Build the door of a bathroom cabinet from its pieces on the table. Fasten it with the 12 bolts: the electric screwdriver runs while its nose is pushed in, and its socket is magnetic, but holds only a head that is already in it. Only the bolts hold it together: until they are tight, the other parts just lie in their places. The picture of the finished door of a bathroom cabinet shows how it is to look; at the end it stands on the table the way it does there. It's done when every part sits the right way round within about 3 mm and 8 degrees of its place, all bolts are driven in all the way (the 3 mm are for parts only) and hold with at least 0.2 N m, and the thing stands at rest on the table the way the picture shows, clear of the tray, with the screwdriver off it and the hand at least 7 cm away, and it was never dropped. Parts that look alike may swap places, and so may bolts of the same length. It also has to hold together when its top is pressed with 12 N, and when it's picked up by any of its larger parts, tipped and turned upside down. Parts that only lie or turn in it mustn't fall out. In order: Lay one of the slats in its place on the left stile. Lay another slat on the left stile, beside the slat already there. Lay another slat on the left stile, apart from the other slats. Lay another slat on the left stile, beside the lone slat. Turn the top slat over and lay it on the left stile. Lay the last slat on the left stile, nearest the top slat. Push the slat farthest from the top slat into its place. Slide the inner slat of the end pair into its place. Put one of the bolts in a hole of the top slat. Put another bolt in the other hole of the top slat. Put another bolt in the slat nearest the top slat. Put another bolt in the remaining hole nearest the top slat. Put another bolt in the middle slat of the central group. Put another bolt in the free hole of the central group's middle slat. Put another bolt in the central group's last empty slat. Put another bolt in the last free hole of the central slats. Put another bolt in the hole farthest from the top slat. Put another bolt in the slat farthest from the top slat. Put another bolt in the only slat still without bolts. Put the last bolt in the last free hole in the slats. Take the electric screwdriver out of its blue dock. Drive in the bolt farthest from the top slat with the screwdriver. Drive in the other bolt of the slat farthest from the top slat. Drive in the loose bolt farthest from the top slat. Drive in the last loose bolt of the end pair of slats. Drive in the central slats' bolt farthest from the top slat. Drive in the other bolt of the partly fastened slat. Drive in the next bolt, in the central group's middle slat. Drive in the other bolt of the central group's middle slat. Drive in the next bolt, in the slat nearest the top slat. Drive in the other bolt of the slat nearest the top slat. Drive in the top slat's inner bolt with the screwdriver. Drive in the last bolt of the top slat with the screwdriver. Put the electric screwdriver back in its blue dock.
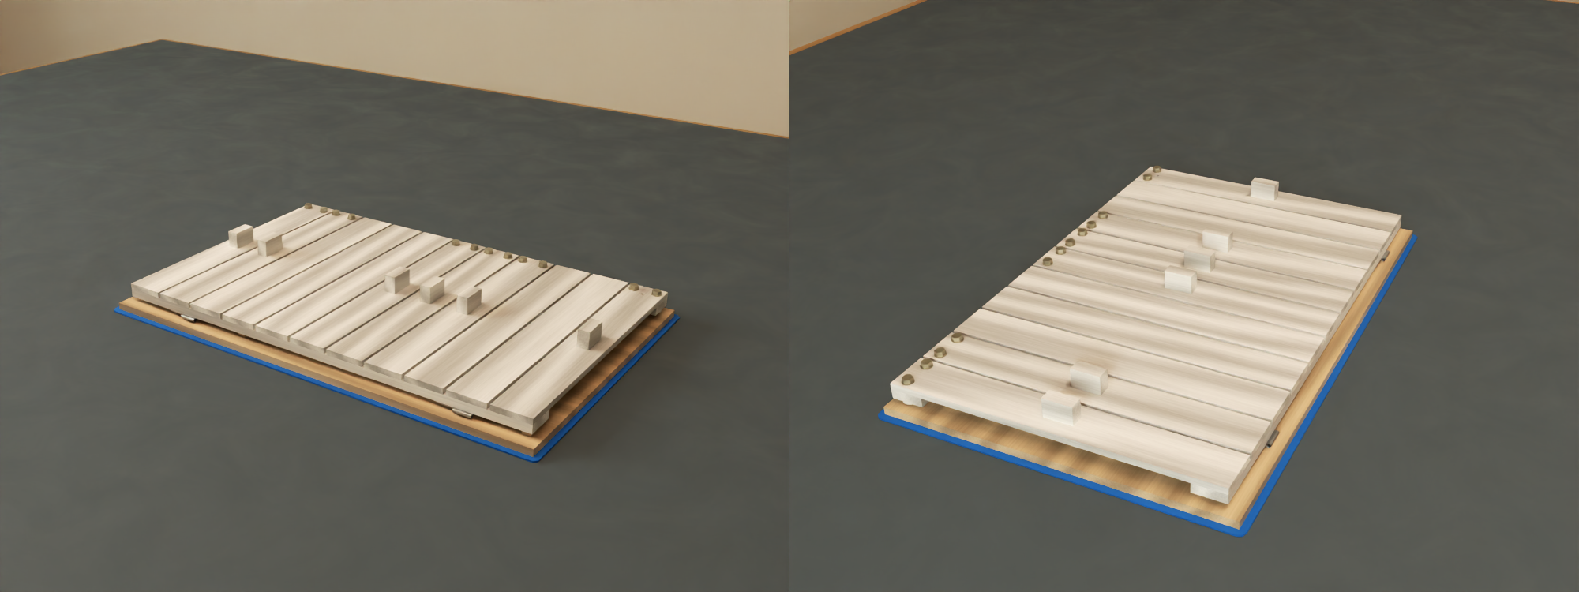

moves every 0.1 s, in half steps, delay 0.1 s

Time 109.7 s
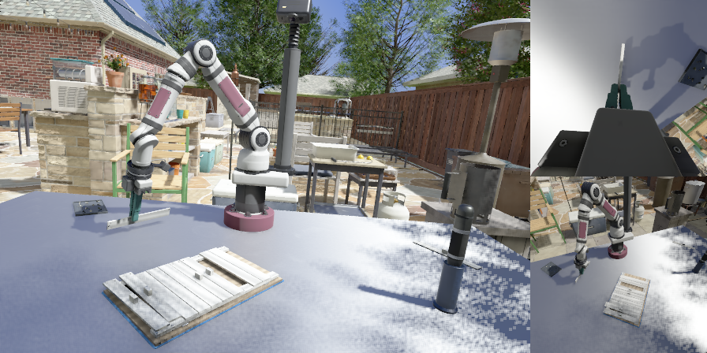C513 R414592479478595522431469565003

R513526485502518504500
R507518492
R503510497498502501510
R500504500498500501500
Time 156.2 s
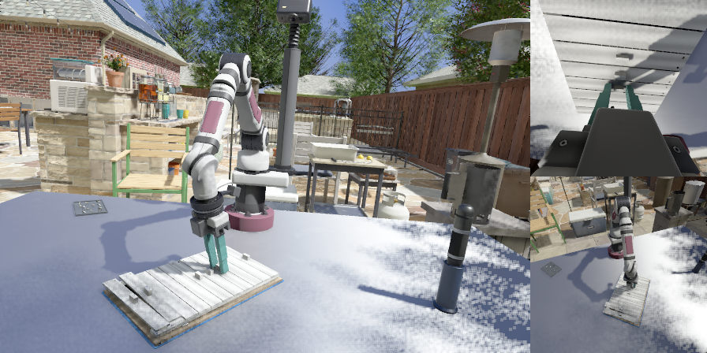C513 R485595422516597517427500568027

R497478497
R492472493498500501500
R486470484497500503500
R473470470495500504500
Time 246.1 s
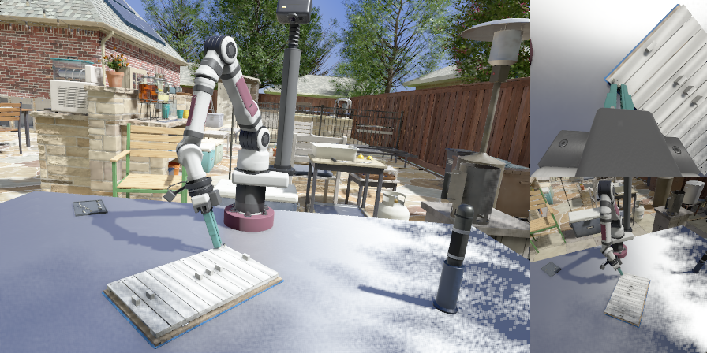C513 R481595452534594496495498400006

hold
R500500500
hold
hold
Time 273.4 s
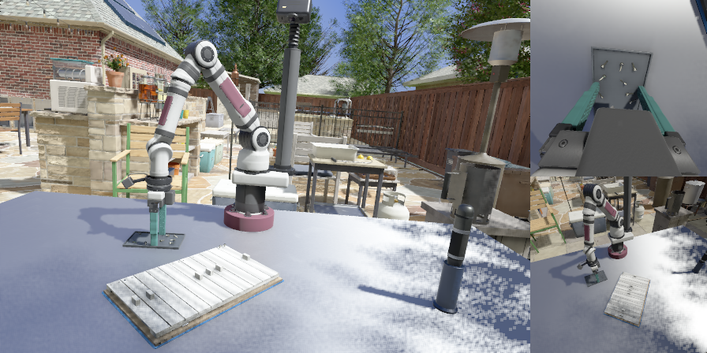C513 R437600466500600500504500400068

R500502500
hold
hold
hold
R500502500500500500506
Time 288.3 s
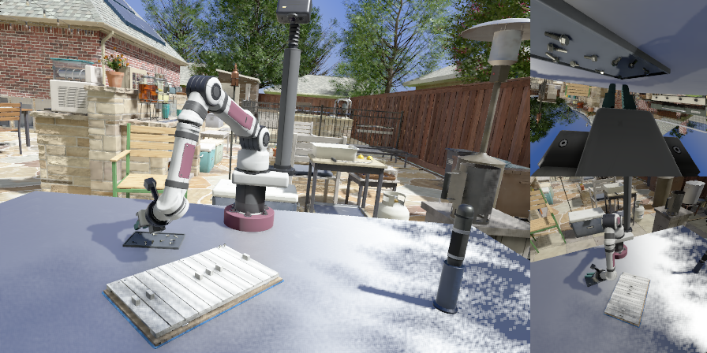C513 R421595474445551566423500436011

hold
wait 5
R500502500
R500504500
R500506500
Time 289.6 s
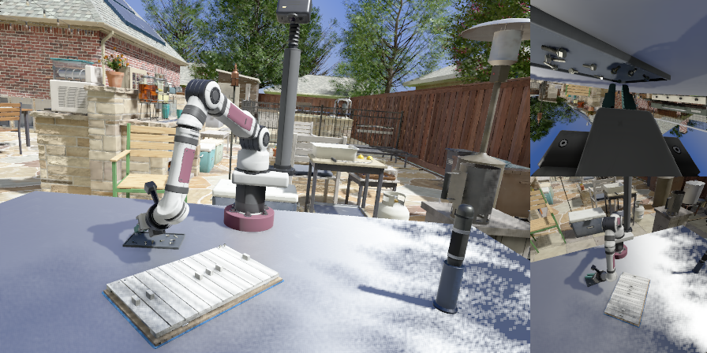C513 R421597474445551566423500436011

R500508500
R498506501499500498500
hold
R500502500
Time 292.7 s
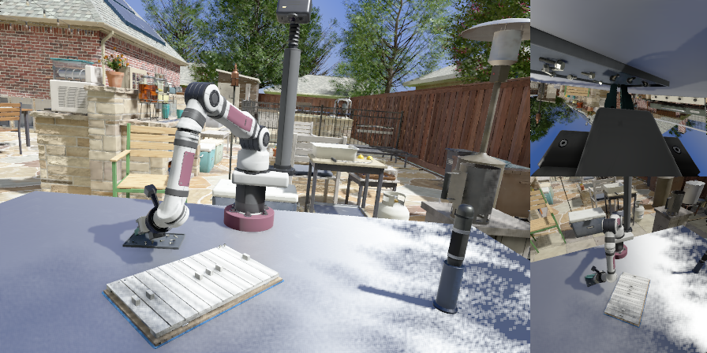C513 R420599473445551566424500435006

R504482498498500496500
R512478492494500492500
R520476486488500488500
R530474480483500481500
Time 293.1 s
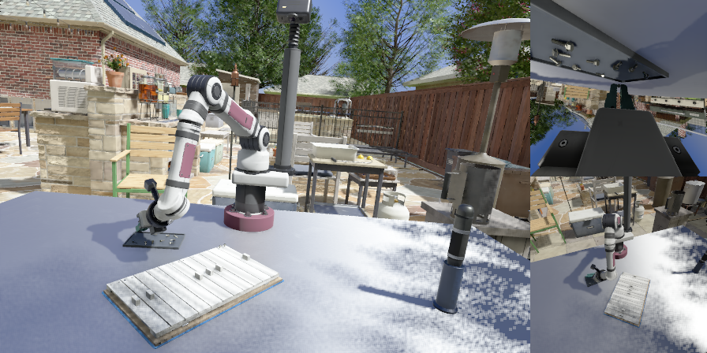C513 R422595472446555564424501435006

R539474474479500477500
R545474469474500472500
R547478468473500470500
R549482467473500468500
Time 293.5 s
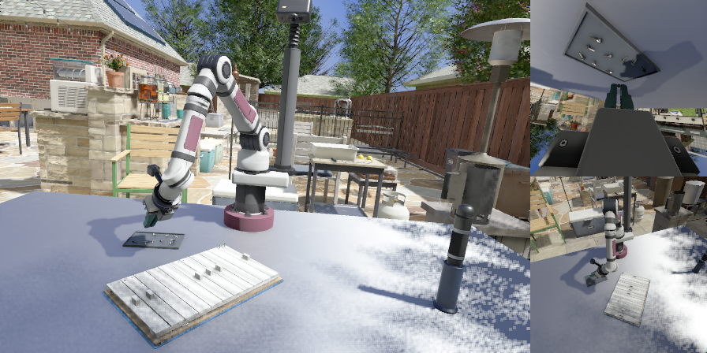C513 R430590467456573553425503434006

R549486467473502468500
R549488467473502468500
R548490465473500468500
R548492465473500468500
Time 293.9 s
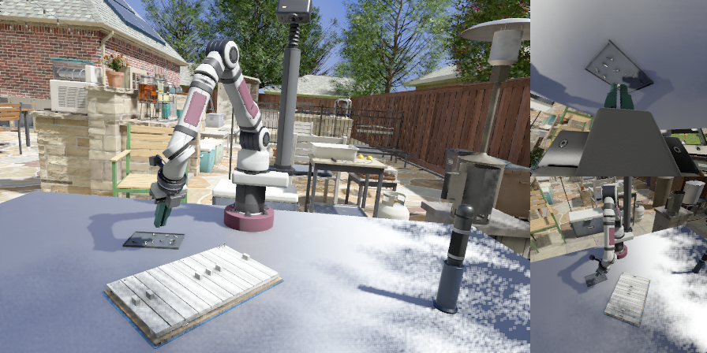C513 R440587460473589538426506433006

R550494464473500468500
R550498464473500468500
R550502464473500468500
R550504464473500468500
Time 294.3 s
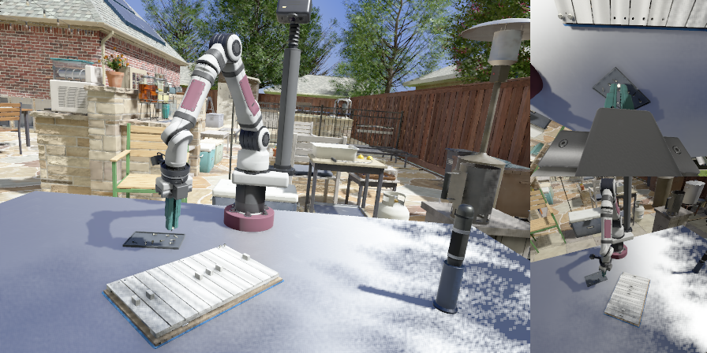C513 R450586453493598520428509431006

R552506464473500468500
R552508464473500468500
R550510464471500469500
R546514466472500471500
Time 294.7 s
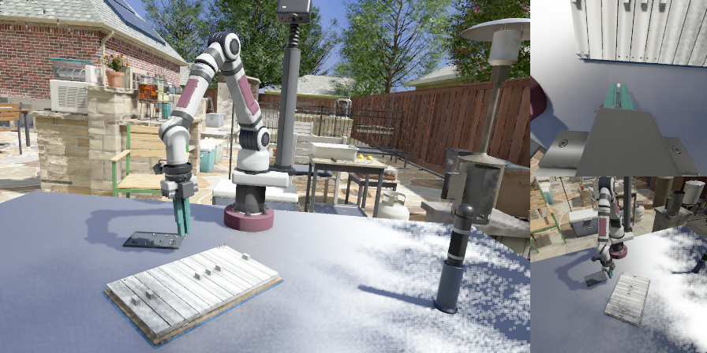C513 R461587446514599502430511430006

R543518469474500472500
R535522475481500478500
R523522483486500484500
R512518492491500491500
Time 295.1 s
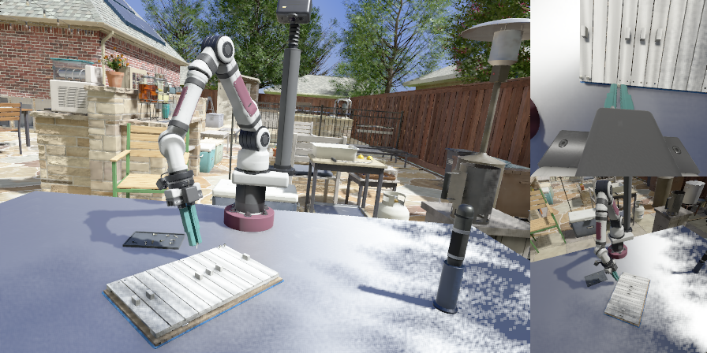C513 R469591440530595487432512428006

R505514498
R502508499
R500504500
hold
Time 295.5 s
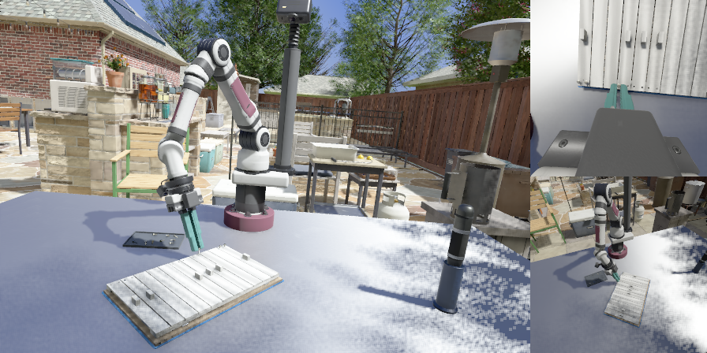C513 R470593440532593485432512428006

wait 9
R499502498
R499504498
R499508498
R498508501
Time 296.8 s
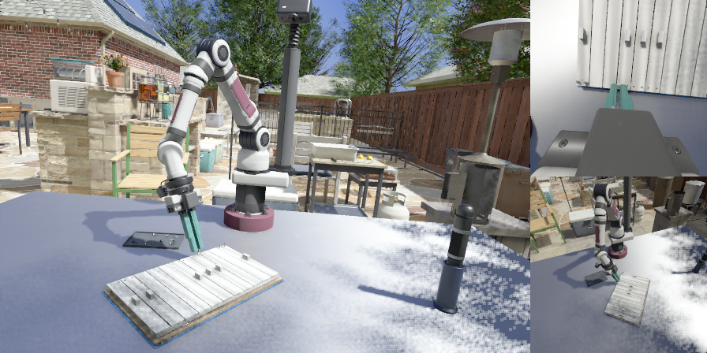C513 R469593440533593485432512427006

hold
R500502500
hold
hold
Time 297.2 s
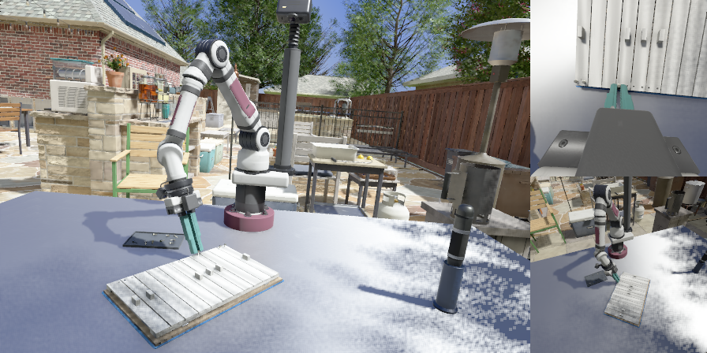C513 R469595440532593485432512427006

hold
hold
hold
R500500500500500500515
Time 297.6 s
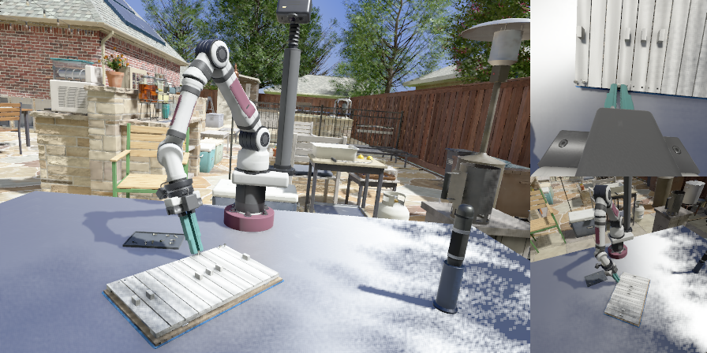C513 R469595440532593485432512427006

R500500500500500500505
hold
hold
hold
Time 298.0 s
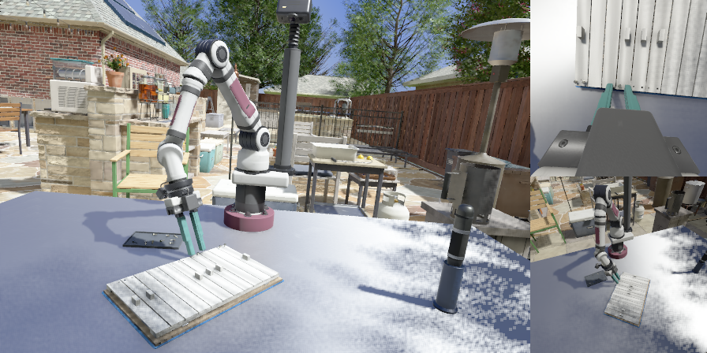C513 R469595440532593485432512427021

hold
hold
hold
hold
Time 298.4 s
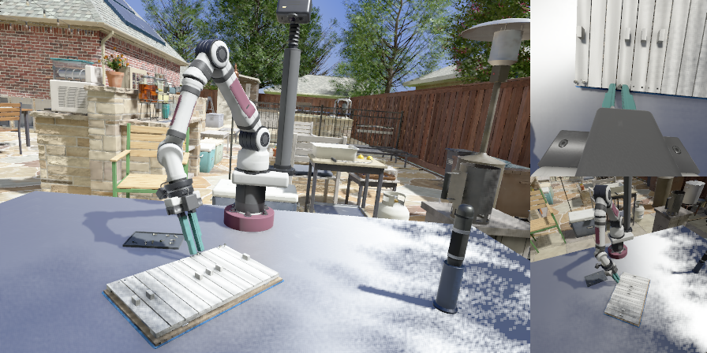C513 R469595440532593485432512427011

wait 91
R500496500
R498490501
R499484503503502501500
R495480504507504501500
R490478507512508501500
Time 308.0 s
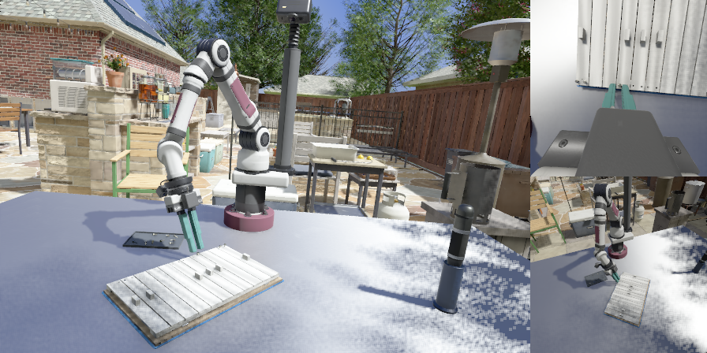C513 R469593440532594485432512428011

R485480511519514503500
R481484515524518505500
R478488519529520507500
R476492520532522508500
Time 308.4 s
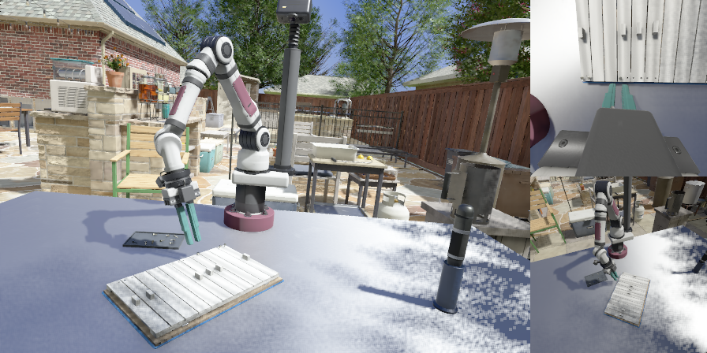C513 R466589442529595493425519436011

R476494520532522508500
R476494520532522508500
R475496518532522508500
R475496518531522506500
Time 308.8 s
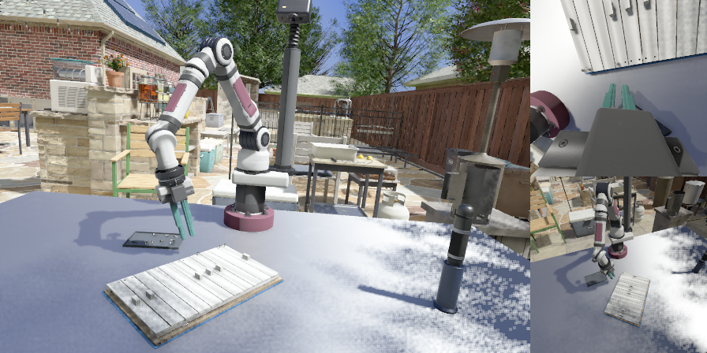C513 R461587446525596510416527454011

R478498519531522506500
R479498521532522508500
R478500519532522508500
R478500519531522506500
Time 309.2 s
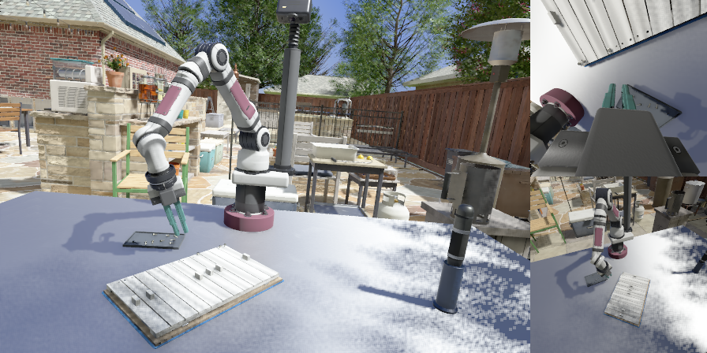C513 R456587450524593527408531474011

R480502518531522506500
R480502518532522508500
R480504518532522508500
R478504519532522508500
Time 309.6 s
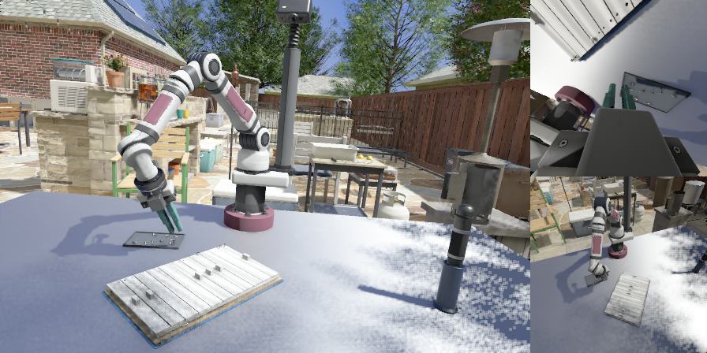C513 R452587453525586544405530496011

R480506520529522507500
R480506518529522507500
R480508518531522506500
R480510518532522508500
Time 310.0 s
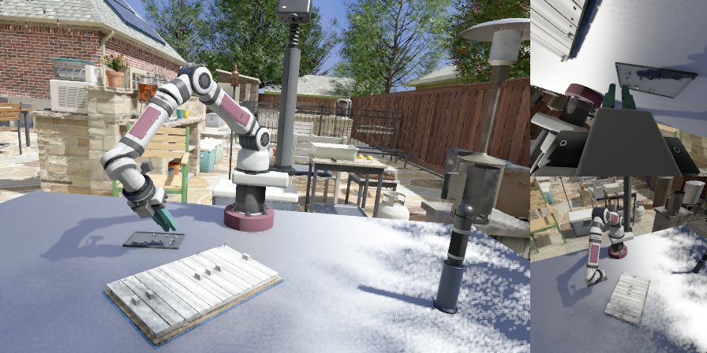C513 R447588457530577557405524518011

R480510518532522508500
R480512518529522507500
R481514517529522507500
R482514515529520507500
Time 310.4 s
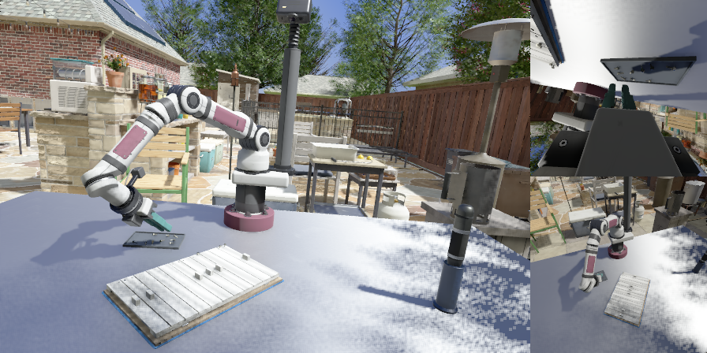C513 R443590461537564567408513537011

R486516513527518506500
R487518510520514504500
R493518508512508503500
R495514504507504501500
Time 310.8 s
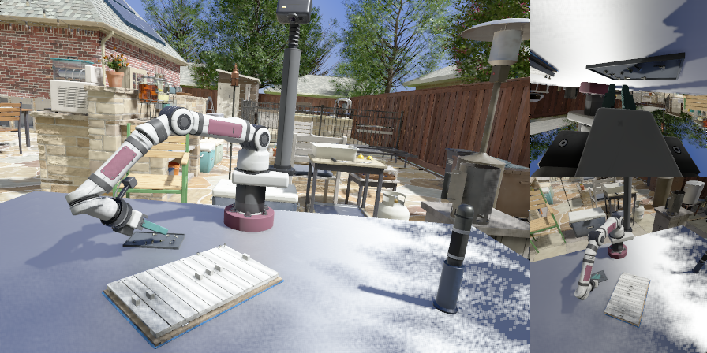C513 R440593464544553573414502551011

hold
hold
hold
hold
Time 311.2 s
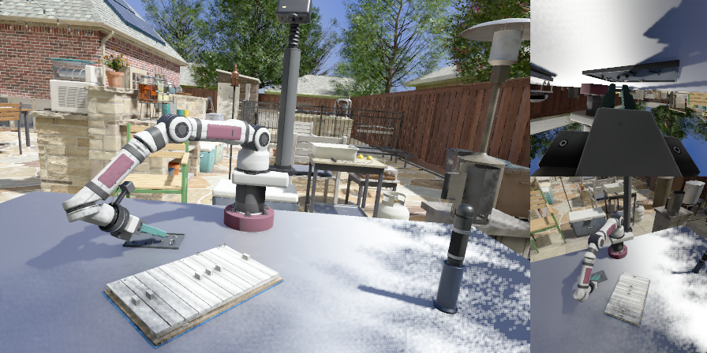C513 R439595465545551574415500552011

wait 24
R500502500
R499504498
R501510497500498500500
R501512497
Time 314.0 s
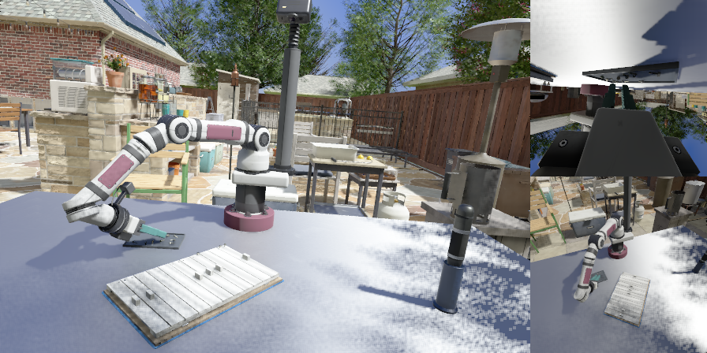C513 R439595464545551574415500552011

R502514499
R500514500
R500512500
R500508500
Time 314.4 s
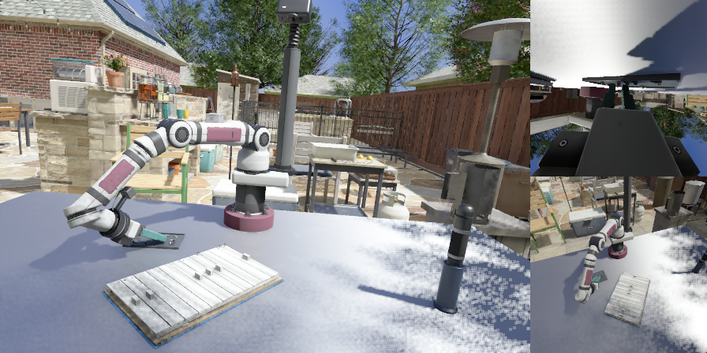C513 R439599464544551574414500551011

hold
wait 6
R500502500498500501489
hold
hold
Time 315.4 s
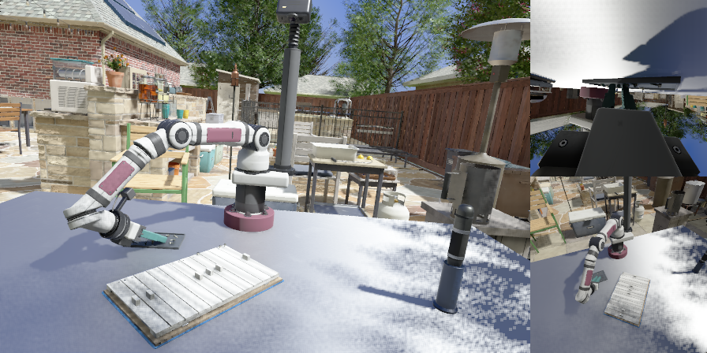C513 R440599464544551574414500551011

hold
hold
hold
hold
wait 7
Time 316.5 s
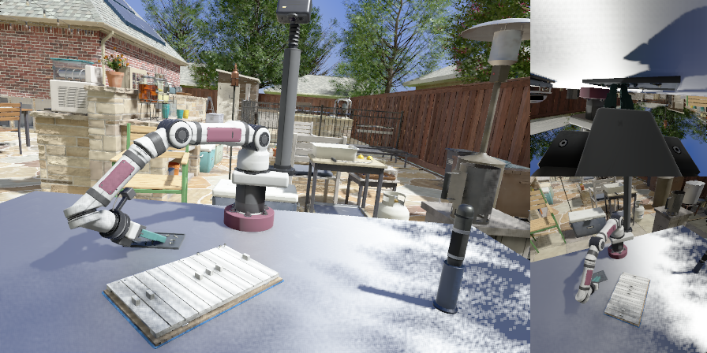C513 R440599464544551574414500551006

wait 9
R500500500
R500496500
R500488500499498498500
R501482497497496499500
R505480496492490497500
R506480493488484492500
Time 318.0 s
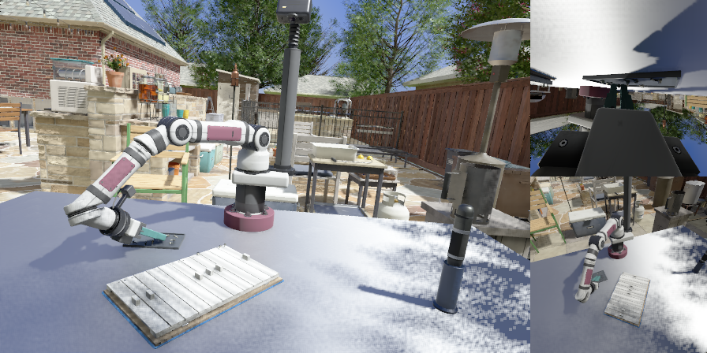C513 R440597464543552574414501550006

R508480490482478489500
R511484486479474488500
R513486485476472487500
R513488485475472487500
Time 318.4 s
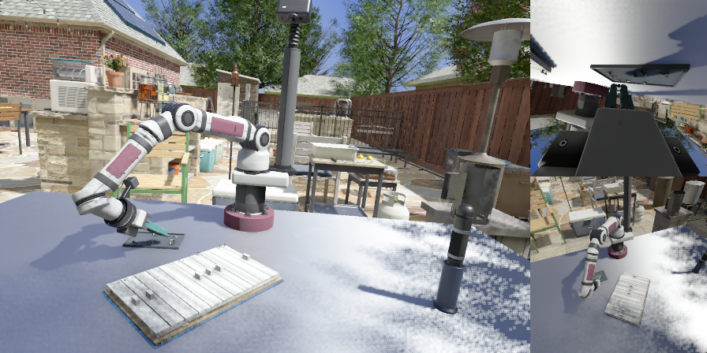C513 R441593462536558573408512536006

R513488485475472487500
R515488484475472487500
R514490483475470487500
R512490483475470487500
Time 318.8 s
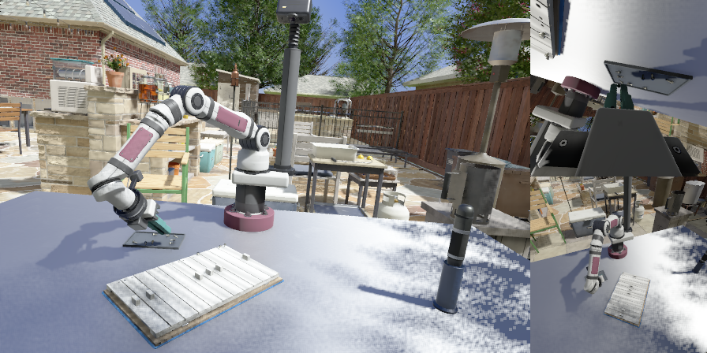C513 R444591459528568568404525514006

R512492483476470485500
R514492483476472485500
R514494483475472487500
R514494483475472487500
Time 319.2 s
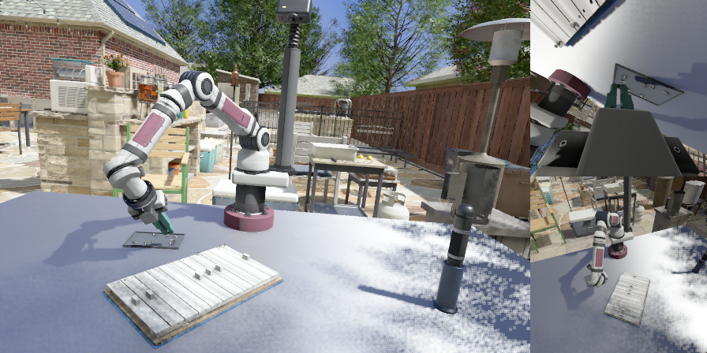C513 R447589455521577561407535488006

R516494482475470487500
R517494484474470486500
R517496484474470486500
R516496482476472487500
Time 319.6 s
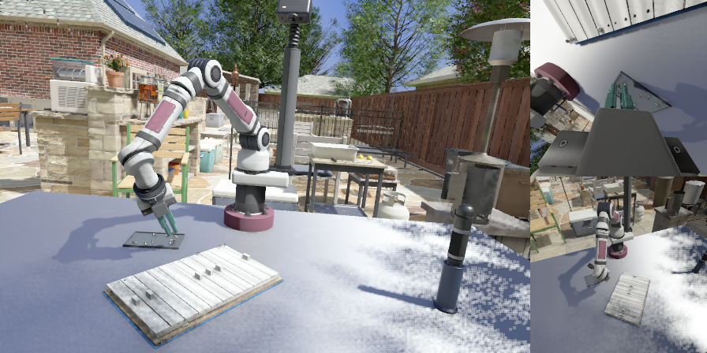C513 R450588451516585550416538462006

R516496482476472487500
R516498482475472487500
R516500482474470486500
R515500480474472486500
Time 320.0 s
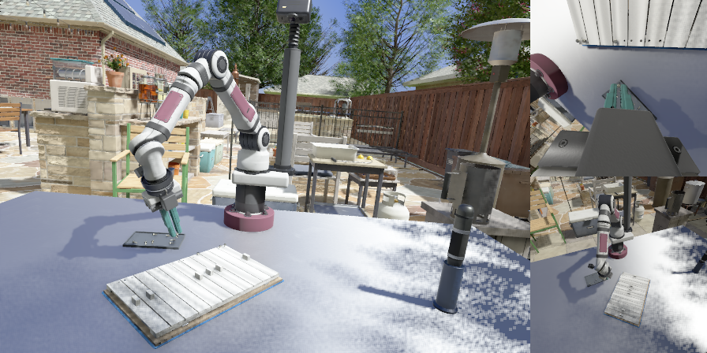C513 R454587448516591537430537439006

R516500482474472486500
R518500481475472487500
R519502483475470487500
R519502483475470487500
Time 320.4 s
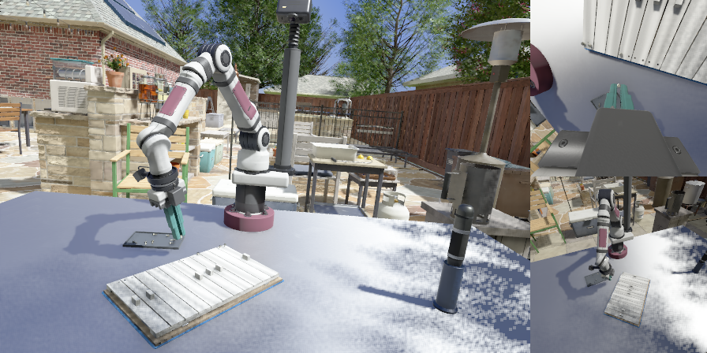C513 R457587444518595524448530420006

R519504483474470486500
R518504481474472486500
R518504481476472485500
R518506481475472487500
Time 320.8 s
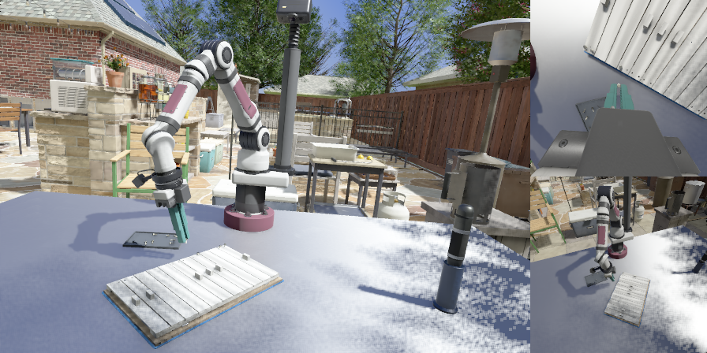C513 R461588440524597511469518407006

R519508483477472488500
R518510485477474488500
R515516489482480490500
R507518492489488494500
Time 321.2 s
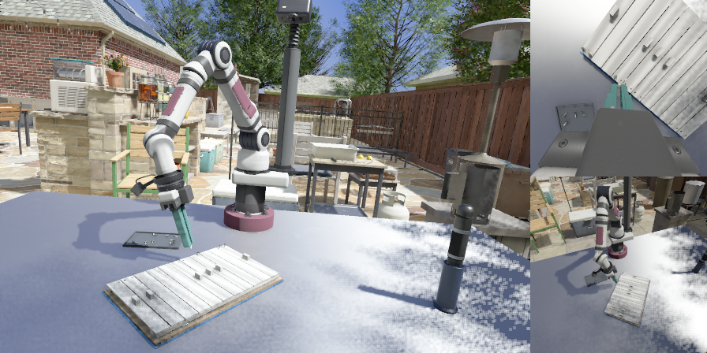C513 R465589437531595501489505401006

R503516497494494496500
R502512499
R502508499
hold
